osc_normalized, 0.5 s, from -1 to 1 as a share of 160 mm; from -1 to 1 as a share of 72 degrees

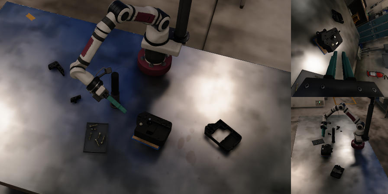R 432 -21 166, 14 83 -54, 62 35 70, 15. Camera 1371 277 1568, -59 -13 -80, -29 96 5

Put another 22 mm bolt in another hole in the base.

[0.047, -0.154, 0.071, -0.184, -0.311, 0.260, 0.76]
